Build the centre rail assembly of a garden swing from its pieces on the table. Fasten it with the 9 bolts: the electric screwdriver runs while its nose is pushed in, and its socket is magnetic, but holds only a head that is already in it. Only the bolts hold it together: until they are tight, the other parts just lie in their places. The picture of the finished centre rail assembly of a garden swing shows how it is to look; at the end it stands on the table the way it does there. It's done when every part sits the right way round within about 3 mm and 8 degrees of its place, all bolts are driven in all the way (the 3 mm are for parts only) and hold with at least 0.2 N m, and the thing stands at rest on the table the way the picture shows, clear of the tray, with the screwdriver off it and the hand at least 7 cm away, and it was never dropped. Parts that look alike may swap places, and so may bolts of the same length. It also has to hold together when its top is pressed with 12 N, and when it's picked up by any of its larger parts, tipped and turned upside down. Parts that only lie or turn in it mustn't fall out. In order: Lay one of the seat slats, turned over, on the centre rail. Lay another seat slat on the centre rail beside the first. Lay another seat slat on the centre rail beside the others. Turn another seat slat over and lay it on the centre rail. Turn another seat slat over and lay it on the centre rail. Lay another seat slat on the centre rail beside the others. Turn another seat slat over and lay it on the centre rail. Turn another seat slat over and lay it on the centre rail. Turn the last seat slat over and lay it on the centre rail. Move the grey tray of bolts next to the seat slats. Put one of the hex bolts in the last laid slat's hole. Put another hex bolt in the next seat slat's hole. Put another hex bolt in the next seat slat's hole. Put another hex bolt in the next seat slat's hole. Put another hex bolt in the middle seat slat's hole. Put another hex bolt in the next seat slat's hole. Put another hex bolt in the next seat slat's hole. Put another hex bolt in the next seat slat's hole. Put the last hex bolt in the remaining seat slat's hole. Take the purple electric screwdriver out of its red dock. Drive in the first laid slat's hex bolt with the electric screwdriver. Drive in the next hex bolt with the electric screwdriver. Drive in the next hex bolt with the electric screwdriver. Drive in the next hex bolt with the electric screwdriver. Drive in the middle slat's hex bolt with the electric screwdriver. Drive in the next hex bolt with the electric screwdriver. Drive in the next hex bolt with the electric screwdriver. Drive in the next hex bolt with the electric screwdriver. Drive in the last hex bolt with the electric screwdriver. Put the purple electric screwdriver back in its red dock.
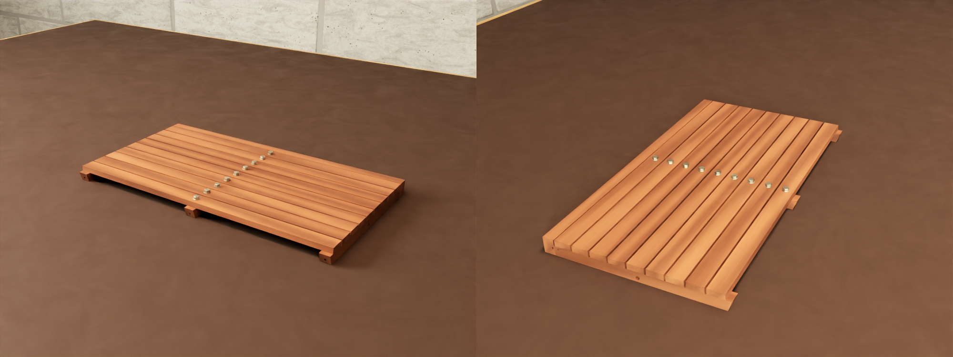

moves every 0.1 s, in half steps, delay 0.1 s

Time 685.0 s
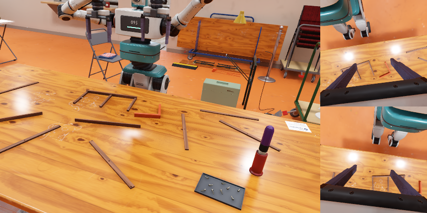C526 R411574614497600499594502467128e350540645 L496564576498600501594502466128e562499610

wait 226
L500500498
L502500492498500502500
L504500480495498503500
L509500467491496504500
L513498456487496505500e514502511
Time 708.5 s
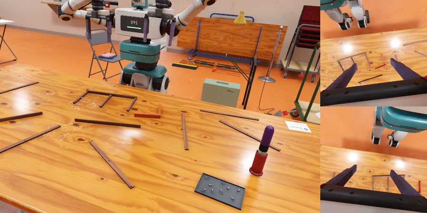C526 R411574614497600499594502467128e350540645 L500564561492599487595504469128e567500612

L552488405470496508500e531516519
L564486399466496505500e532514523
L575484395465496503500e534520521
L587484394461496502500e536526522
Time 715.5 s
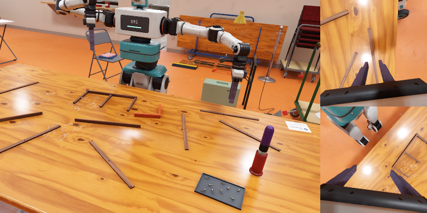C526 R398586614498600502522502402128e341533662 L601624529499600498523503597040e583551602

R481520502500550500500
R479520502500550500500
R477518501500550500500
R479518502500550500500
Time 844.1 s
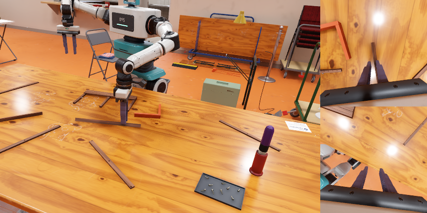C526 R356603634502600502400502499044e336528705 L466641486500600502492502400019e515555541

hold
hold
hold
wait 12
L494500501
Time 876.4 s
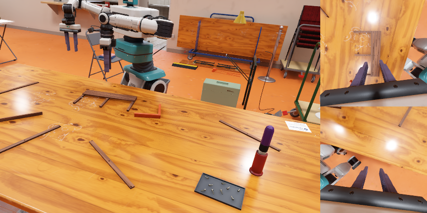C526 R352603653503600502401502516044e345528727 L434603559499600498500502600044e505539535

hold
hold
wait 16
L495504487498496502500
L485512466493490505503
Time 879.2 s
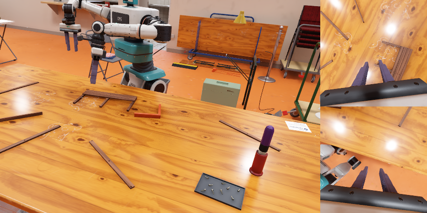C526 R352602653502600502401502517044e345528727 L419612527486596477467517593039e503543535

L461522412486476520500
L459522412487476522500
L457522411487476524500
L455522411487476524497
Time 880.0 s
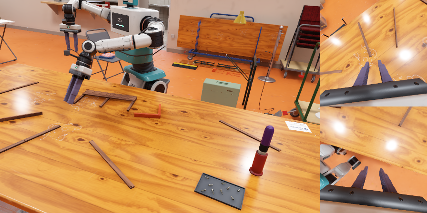C526 R352603653503600502401502516044e345529727 L400623487470583453431515571033e494551534

L461520420493482525500
L466518430493484523500
L473512445492488519500
L481508463495492513500
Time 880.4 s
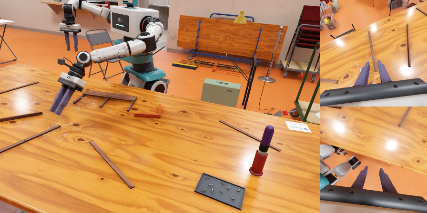C526 R352603653502600502401502517044e345529727 L391627469463574444420505559030e485558535

L490504480496496507500
hold
hold
hold
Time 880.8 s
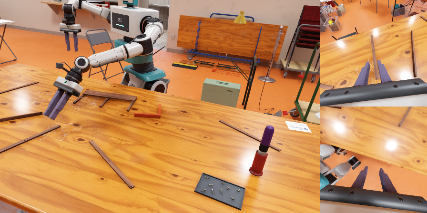C526 R352603653502600502401502516044e345529727 L389628464461570440417502556030e482560536

hold
hold
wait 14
L498510500
L496534499
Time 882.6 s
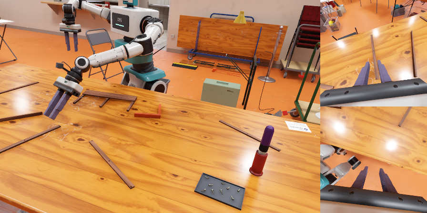C526 R352603653502600502401502516044e345529727 L389628464461570440417502556030e482560536

L494552499
L496556501
L498548502
L498532502
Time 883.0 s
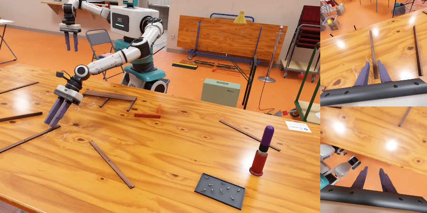C526 R352603653502600502401502516044e345529727 L388639464461570441418502557030e479565537

L500518500
L500510500
L500506500
L500504500
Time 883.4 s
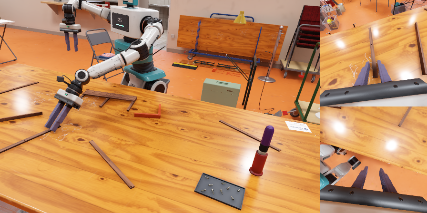C526 R352603653502600502401502516044e345529727 L388643464461570440417502556030e477568538

L500506500
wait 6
L500504500
L502502500
L502500500500498500470
hold
hold
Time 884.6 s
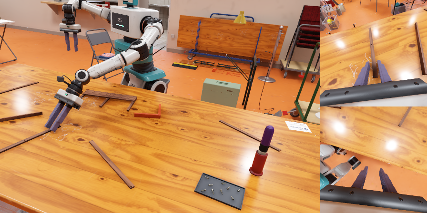C526 R352603653502600502401502517044e345529727 L388643464461570440417502556030e478568538

L500500500
hold
hold
hold
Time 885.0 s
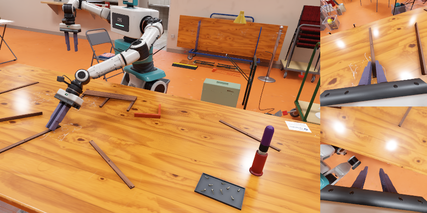C526 R352603653502600502401502516044e345529727 L388643464461570440417502556015e478568538

L500500500
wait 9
L500490502
L500476508
L500468520
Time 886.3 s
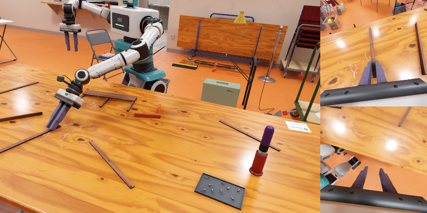C526 R352603653502600502401502516044e345529727 L388642465461570440417502556015e478567538

L497470536
L497482554
L499492571
L499498584e521492496
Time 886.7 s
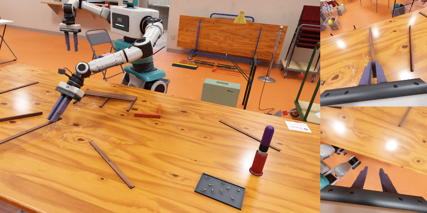C526 R352603653502600502401502516044e345529727 L387636472461570440417502556015e483564536

L501502586
L501502586
L502502586
L501502586
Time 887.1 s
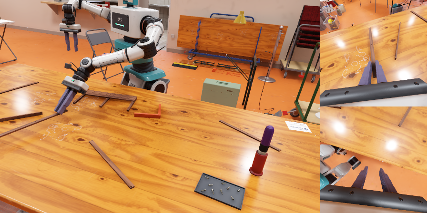C526 R352603653503600502401502517044e345529727 L387636491461570440417502556015e487564536

L498502587
L496502587e487504501
L497500585
L499498585
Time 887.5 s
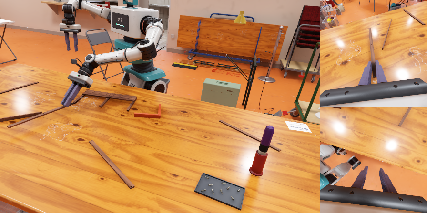C526 R352603653502600502401502516044e345529727 L387636511461570440417502556015e486566536

L501500586
L501502586
L499500585
L501500586e463512511
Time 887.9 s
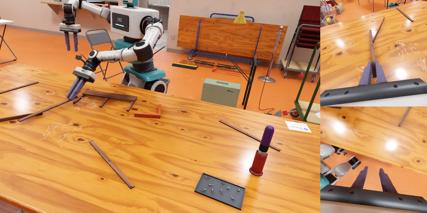C526 R352603653502600502401502516044e345529727 L387636530461570440417502556015e481569538

L503500584
L503500584
L503502584e451512520
L499504582e441494520
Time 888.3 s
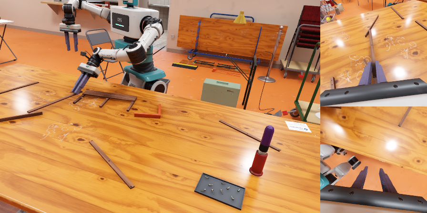C526 R352603653502600502401502516044e345529727 L387635549461570440417502556015e472573541

L499504575e436482521
L498510559e445480519
L498518540e458486516
L499524522502500498500e473492511
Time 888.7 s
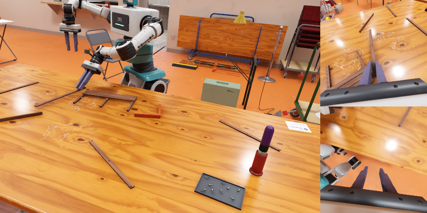C526 R352603653502600502401502517044e345529727 L387637566461570440417502556015e459570546

L500524510e484496507
L499520506e489496506
L499514504500502500515e489494504
L500508502
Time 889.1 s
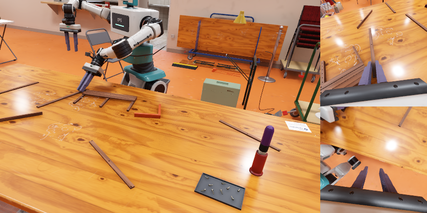C526 R352603653502600502401502516044e345529727 L387642569462570440417502556015e454569548

hold
hold
hold
hold
